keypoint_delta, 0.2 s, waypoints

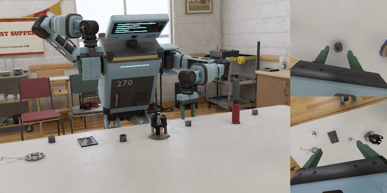R -255 163 1441, 1 100 0, 95 -1 31, 110. L 206 432 1560, 0 100 0, -84 0 -54, 58. Base. Camera 1247, -1 20 98, 100 5 0

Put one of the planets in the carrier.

L501511502499501499499500499 B500500500
